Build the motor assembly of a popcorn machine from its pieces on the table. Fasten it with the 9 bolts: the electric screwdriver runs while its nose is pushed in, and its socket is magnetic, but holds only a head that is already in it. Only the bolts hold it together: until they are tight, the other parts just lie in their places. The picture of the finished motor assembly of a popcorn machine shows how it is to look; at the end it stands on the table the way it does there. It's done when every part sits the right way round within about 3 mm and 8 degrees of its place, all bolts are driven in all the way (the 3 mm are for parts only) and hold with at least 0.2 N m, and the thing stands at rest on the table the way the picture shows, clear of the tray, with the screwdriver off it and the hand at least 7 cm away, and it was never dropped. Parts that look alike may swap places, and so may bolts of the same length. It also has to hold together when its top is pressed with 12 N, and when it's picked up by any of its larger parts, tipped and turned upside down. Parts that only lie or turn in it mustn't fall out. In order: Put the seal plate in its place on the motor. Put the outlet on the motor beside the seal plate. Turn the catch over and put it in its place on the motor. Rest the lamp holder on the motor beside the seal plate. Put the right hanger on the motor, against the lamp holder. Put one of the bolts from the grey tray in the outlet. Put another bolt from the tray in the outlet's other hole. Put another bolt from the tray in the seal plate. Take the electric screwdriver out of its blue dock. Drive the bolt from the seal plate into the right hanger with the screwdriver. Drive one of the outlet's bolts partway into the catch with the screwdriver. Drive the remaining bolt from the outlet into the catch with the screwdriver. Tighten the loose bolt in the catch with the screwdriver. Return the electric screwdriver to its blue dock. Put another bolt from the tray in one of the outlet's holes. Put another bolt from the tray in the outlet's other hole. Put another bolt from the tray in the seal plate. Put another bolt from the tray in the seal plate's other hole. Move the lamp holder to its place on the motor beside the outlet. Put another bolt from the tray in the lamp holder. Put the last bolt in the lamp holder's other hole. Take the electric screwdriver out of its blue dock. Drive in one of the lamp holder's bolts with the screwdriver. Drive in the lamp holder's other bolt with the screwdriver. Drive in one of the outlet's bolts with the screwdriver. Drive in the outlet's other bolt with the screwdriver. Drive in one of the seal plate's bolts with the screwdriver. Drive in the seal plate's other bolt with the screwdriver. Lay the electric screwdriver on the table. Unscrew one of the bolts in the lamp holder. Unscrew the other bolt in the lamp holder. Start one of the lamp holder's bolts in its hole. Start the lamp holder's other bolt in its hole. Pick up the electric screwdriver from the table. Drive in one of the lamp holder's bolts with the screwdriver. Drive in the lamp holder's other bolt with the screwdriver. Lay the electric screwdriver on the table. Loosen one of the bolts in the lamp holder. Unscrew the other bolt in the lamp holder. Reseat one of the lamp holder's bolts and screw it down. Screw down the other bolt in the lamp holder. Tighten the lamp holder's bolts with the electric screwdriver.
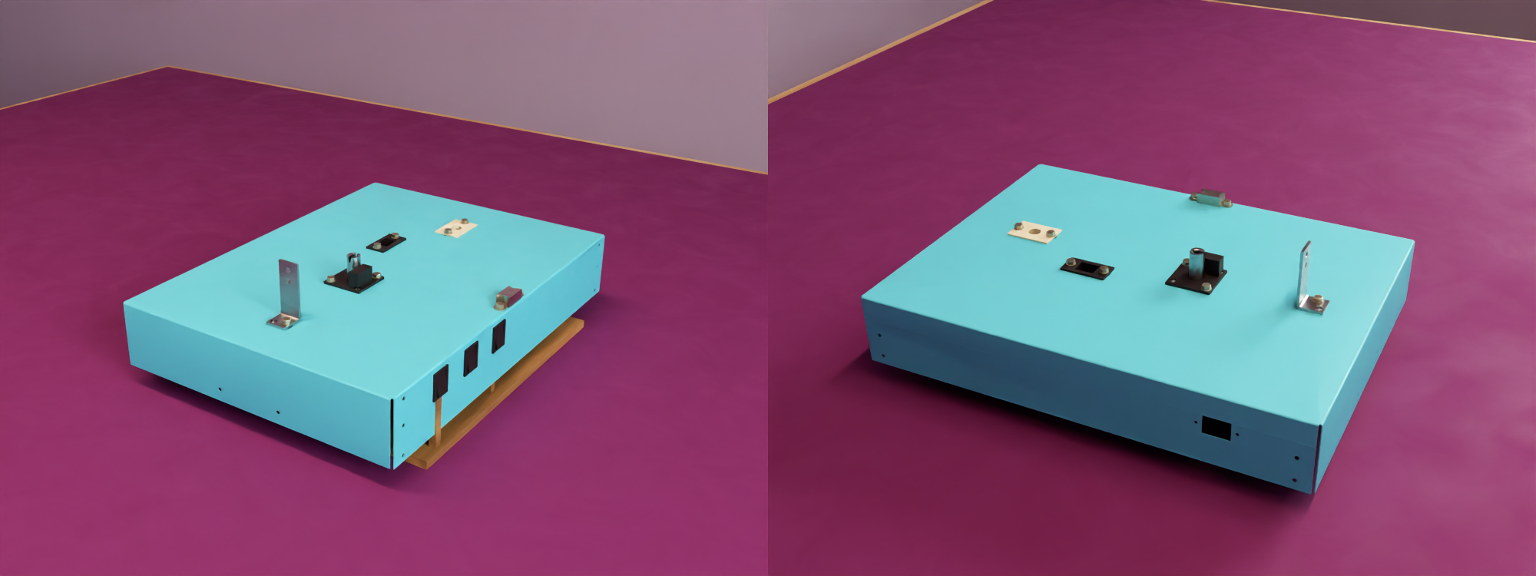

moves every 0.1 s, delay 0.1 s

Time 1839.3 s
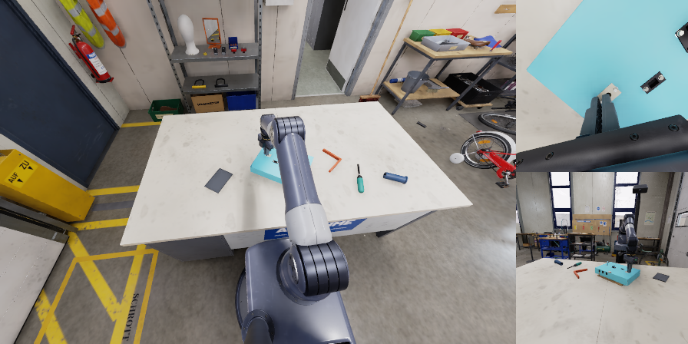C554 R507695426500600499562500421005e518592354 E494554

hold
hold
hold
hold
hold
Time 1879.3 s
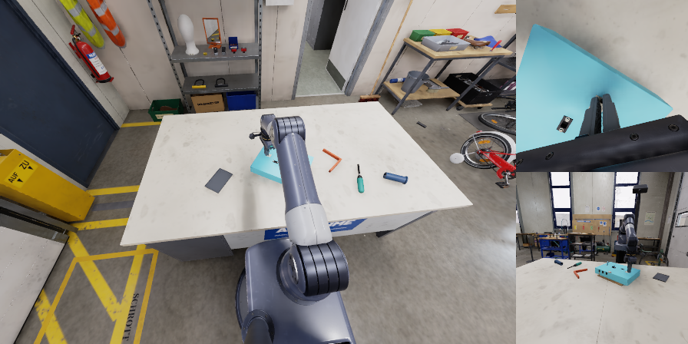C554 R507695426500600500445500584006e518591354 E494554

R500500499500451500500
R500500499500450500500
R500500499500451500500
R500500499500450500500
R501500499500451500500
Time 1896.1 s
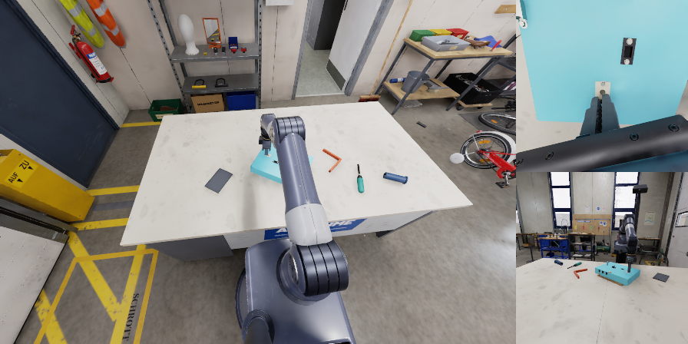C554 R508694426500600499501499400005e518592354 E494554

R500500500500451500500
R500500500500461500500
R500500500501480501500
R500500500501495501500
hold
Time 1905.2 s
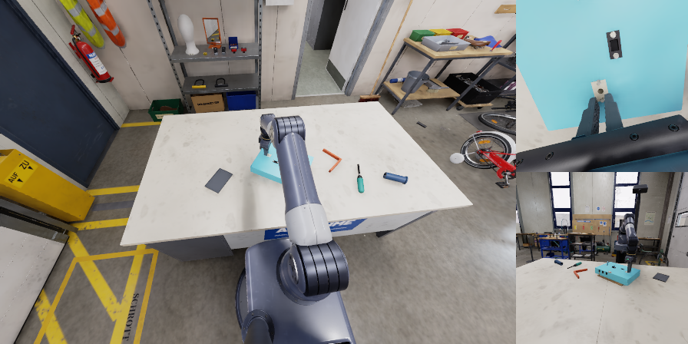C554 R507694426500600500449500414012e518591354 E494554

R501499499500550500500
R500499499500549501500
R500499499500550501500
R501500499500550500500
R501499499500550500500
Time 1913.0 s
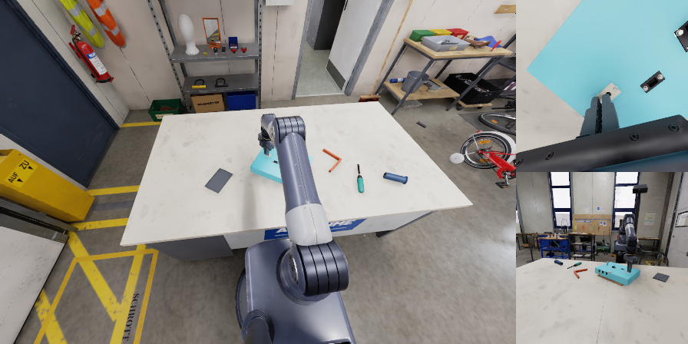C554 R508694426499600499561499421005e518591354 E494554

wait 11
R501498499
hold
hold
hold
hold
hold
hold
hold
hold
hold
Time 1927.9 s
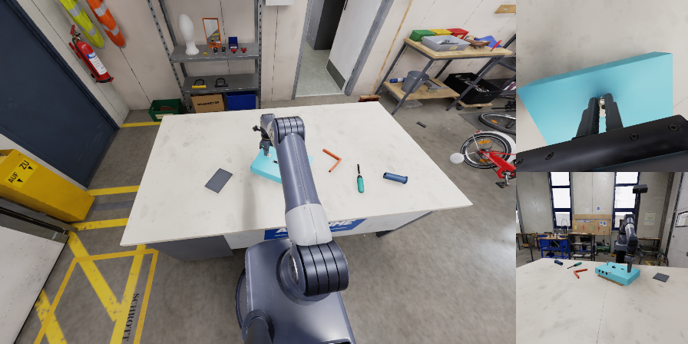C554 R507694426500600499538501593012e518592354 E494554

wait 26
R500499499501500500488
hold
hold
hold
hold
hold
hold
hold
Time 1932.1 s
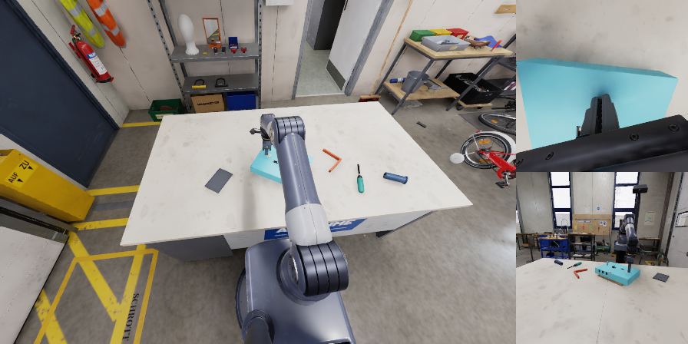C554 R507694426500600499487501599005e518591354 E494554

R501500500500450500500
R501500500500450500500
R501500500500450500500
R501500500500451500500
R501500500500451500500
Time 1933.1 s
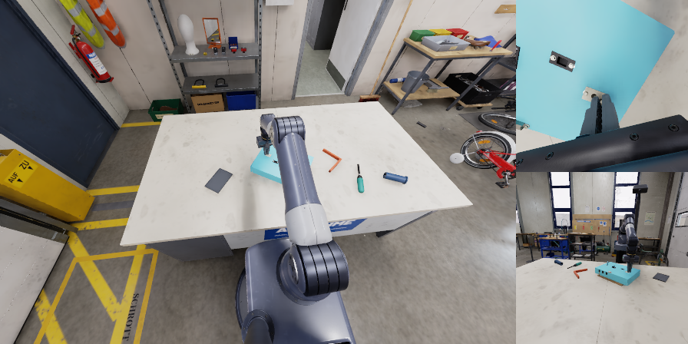C554 R507694426500600500410500455005e518591354 E494554

R501500499500450500500
R501500499500450500500
R501500499500450500500
R501499500500451500500
R501500500500450500500
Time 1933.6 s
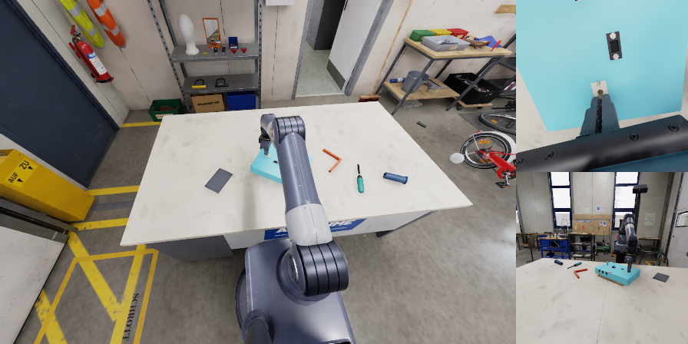C554 R508694426500600499485499401005e518591354 E494554

R501500499500451500500
R501500500501451500500
R500500500501455500500
R501500500500473500500
hold
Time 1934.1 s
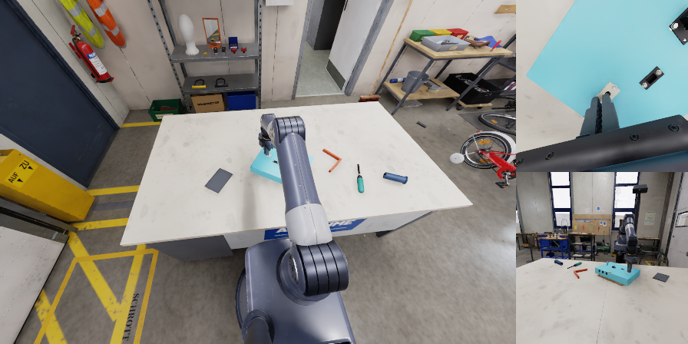C554 R507694426500600499560499420005e518592355 E494554

R501500500501499500500
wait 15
R500500500
R500499500
hold
hold
hold
hold
hold
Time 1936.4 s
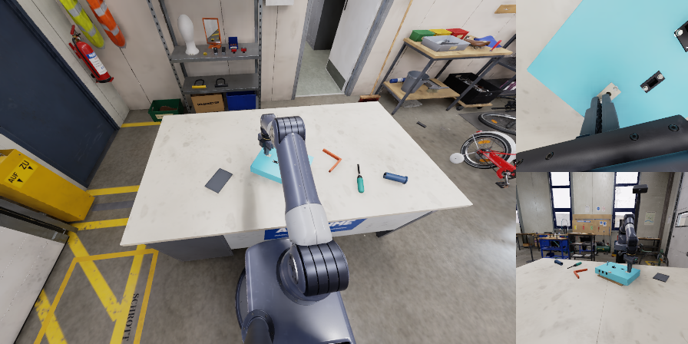C554 R507694426500600499561499421005e518591354 E494554

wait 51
R501498500
hold
hold
hold
hold
hold
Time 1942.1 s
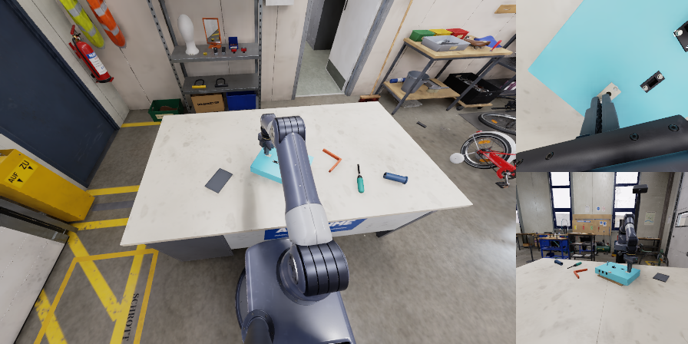C554 R507694426500600499561500421005e518591354 E494554

hold
hold
hold
hold
hold
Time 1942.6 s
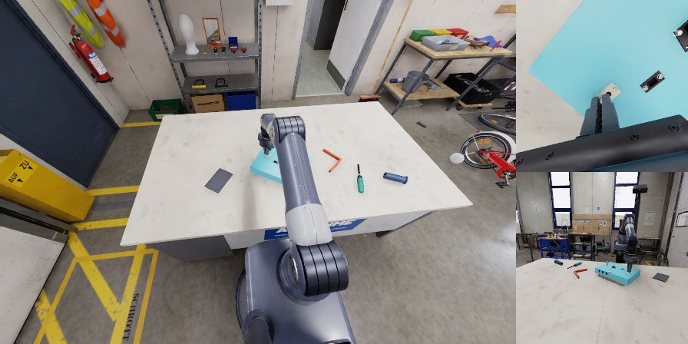C554 R507694426500600499561500421005e518591354 E494554

hold
hold
hold
hold
hold
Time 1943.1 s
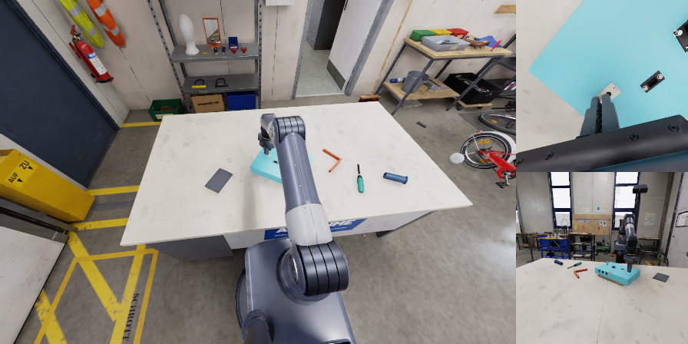C554 R507694426500600499561500421005e518591354 E494554

hold
hold
hold
hold
hold
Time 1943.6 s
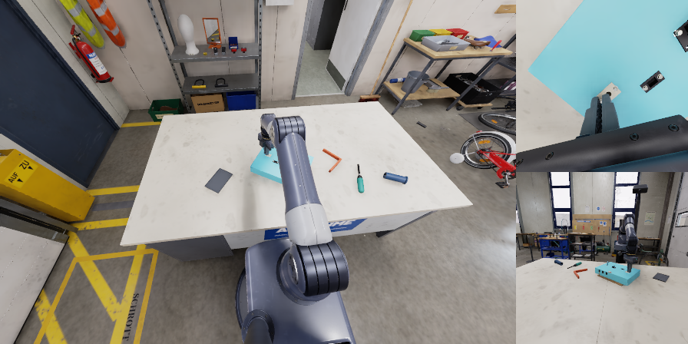C554 R507694426500600499561500421005e518591354 E494554

hold
hold
hold
hold
hold
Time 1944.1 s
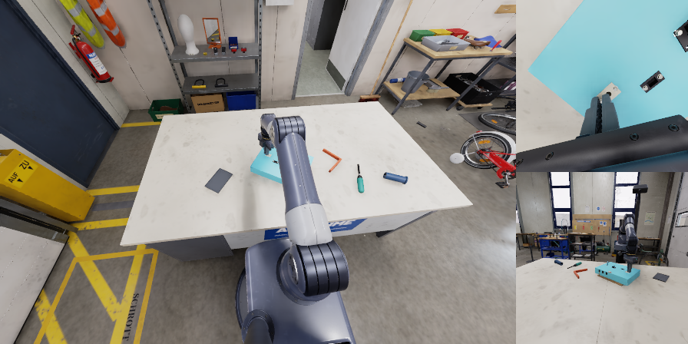C554 R507694426500600499561500421005e518591354 E494554

hold
hold
hold
hold
hold
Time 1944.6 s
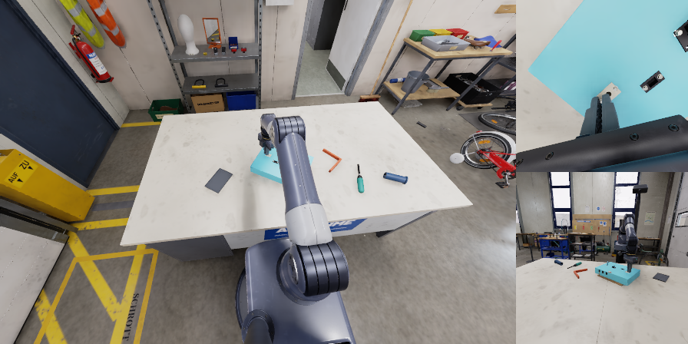C554 R507694426500600499561500421005e518591354 E494554

hold
hold
hold
hold
hold
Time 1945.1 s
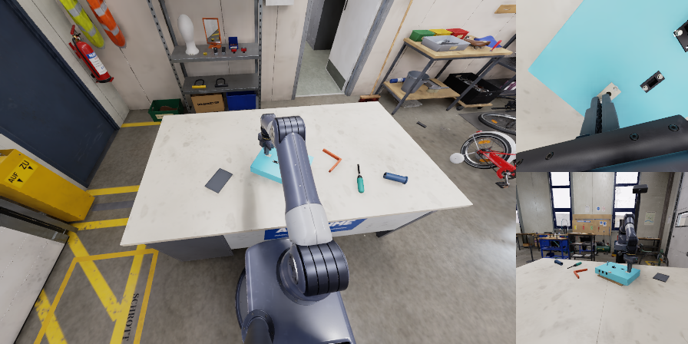C554 R507694426500600499561500421005e518591354 E494554

hold
hold
hold
hold
hold
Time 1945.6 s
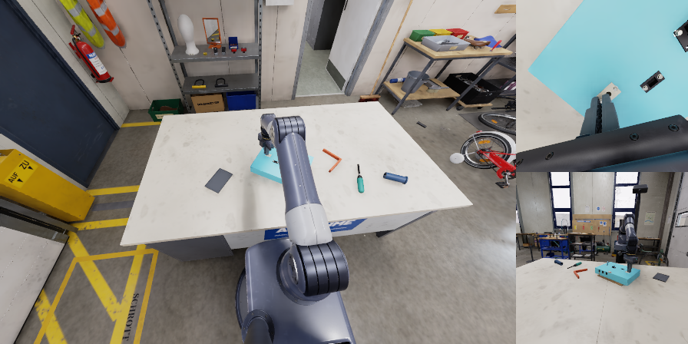C554 R507694426500600499561500421005e518591354 E494554

hold
hold
hold
hold
hold
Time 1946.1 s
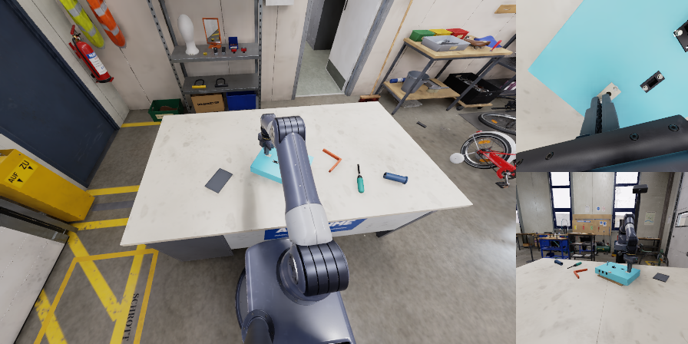C554 R507694426500600499561500421005e518591354 E494554

hold
hold
hold
hold
hold
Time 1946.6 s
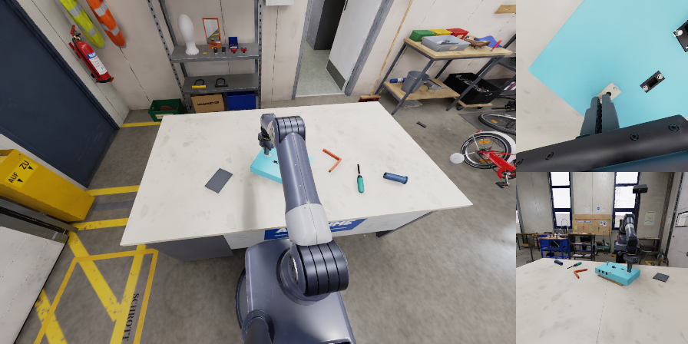C554 R507694426500600499561500421005e518591354 E494554

hold
hold
hold
hold
hold
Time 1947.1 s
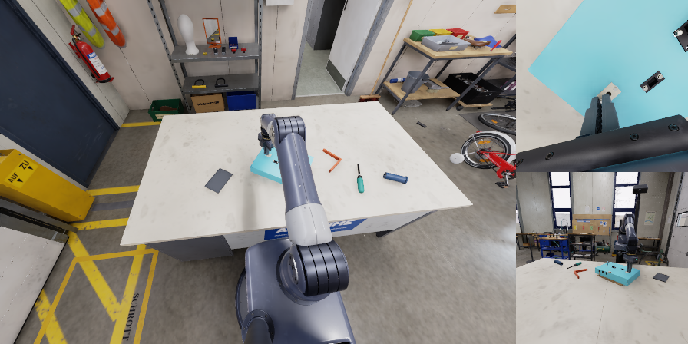C554 R507694426500600499561500421005e518591354 E494554

hold
hold
hold
hold
R501500500
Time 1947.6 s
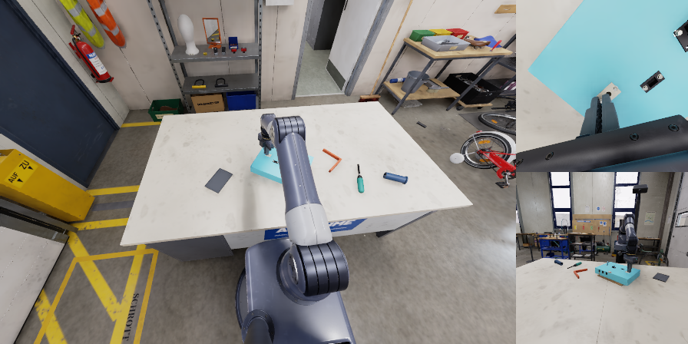C554 R507694426500600499561500421005e518591354 E494554

hold
hold
hold
hold
hold
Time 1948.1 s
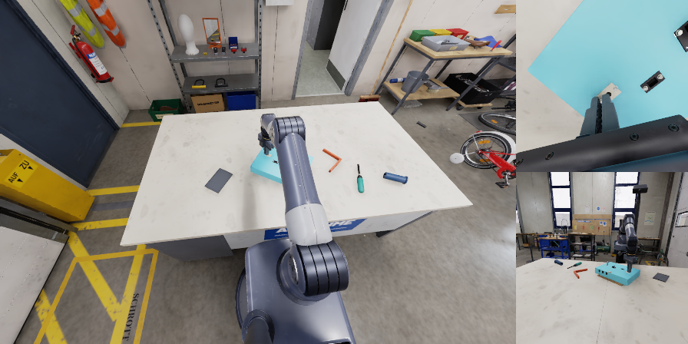C554 R507694426499600499561499421005e518591354 E494554

hold
hold
hold
hold
hold
hold
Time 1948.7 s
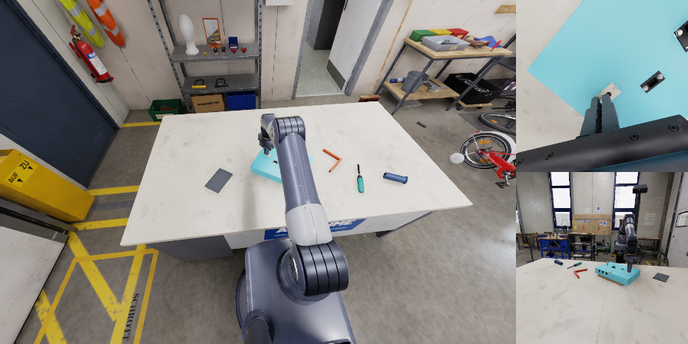C554 R507694426499600499561499421005e518592354 E494554

hold
hold
hold
hold
hold
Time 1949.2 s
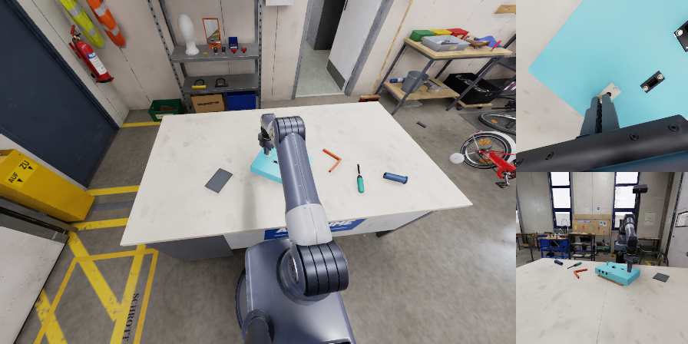C554 R507694426499600499561499421005e518592354 E494554

hold
hold
hold
hold
hold
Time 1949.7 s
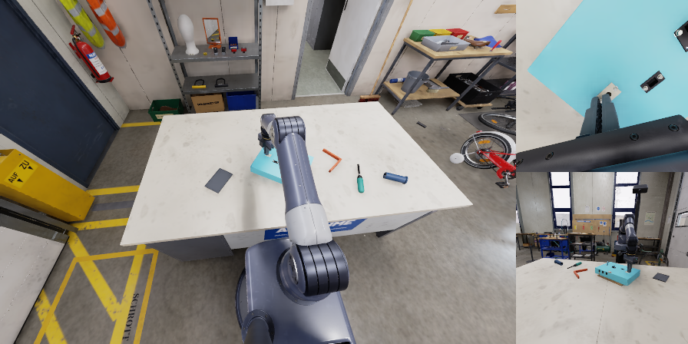C554 R507694426499600499561499421005e518592354 E494554

hold
hold
hold
hold
hold
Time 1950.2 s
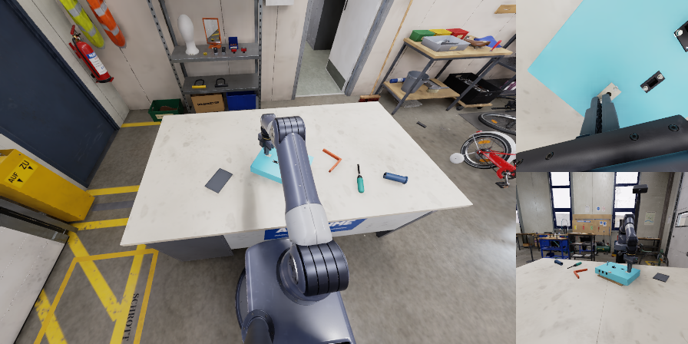C554 R507694426499600499561499421005e518592354 E494554

hold
hold
hold
hold
hold
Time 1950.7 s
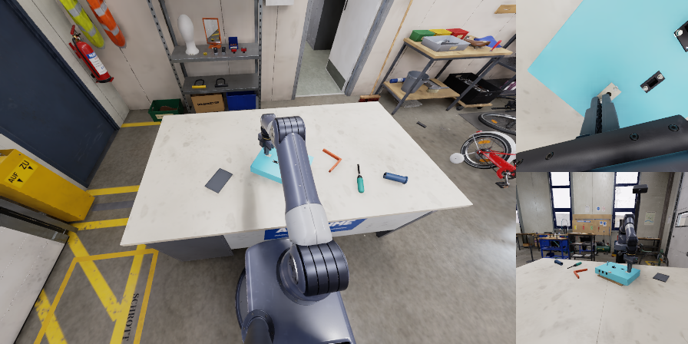C554 R507694426499600499561499421005e518592354 E494554

hold
hold
hold
hold
hold
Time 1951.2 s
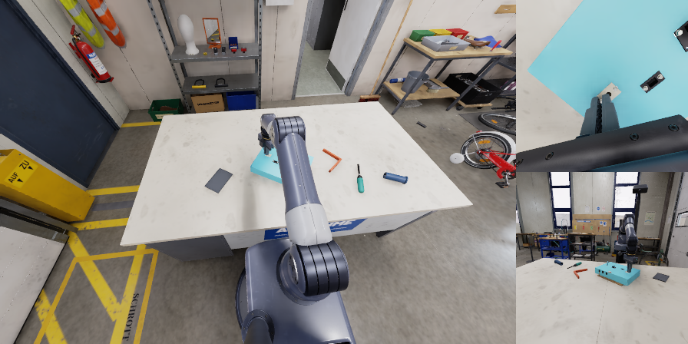C554 R507694426499600499561499421005e518592354 E494554

hold
hold
hold
hold
hold
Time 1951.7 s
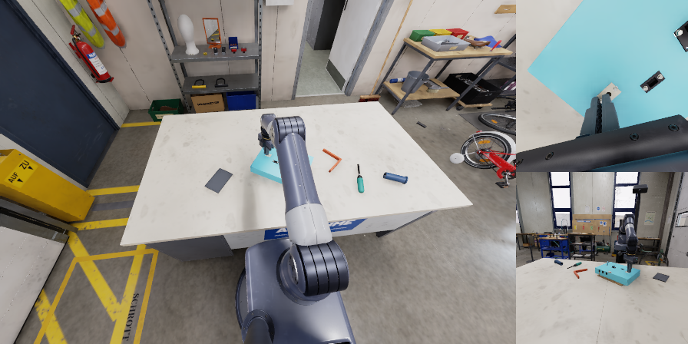C554 R507694426499600499561499421005e518592354 E494554

hold
hold
hold
hold
hold
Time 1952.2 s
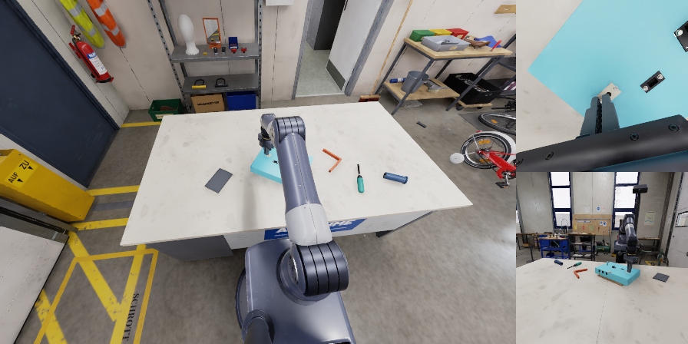C554 R507694426499600499561499421005e518591354 E494554

hold
hold
hold
hold
hold
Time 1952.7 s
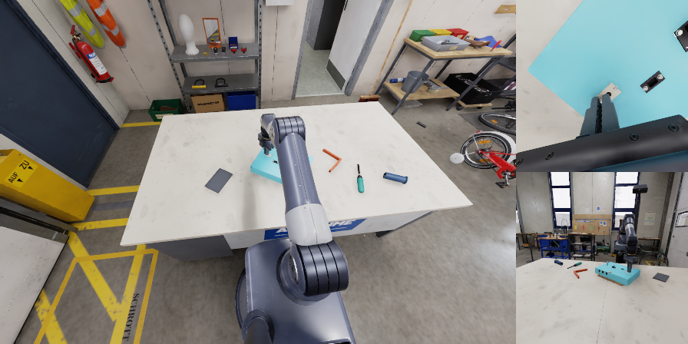C554 R507694426499600499561499421005e518591354 E494554

hold
hold
hold
R501500499
hold
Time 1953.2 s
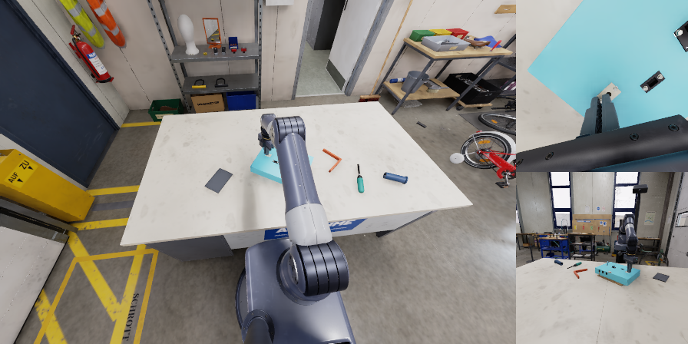C554 R507694426499600499561500421005e518591354 E494554

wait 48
R500500499
hold
hold
hold
hold
hold
R501499499
hold
hold
hold
hold
hold
hold
hold
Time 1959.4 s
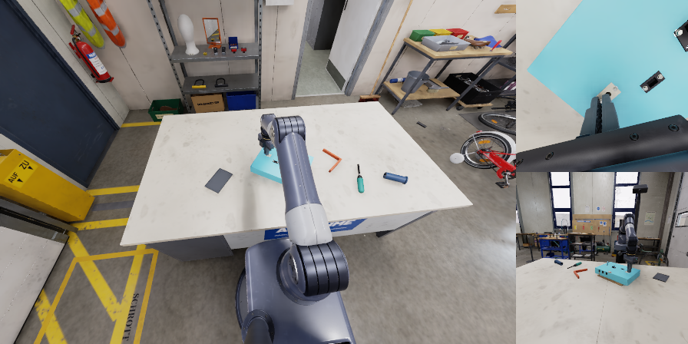C554 R507694426500600499561500421005e518591354 E494554

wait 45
R500499499500500500514
R500499499500500500512
hold
hold
hold
hold
